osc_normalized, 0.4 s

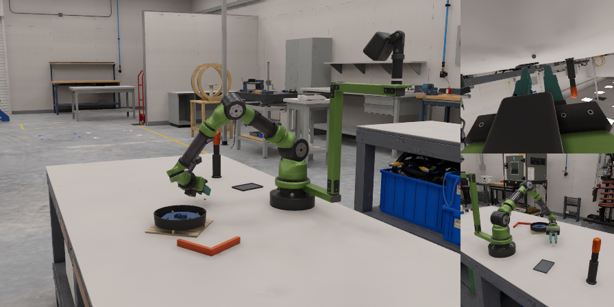R 282 -192 38, -67 -56 -48, 64 -77 0, 24. Camera 932 1552 513, -39 -90 -17, -92 40 0

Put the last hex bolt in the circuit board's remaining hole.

[0.004, 0.010, -0.043, -0.071, 0.089, -0.001, 0.49]
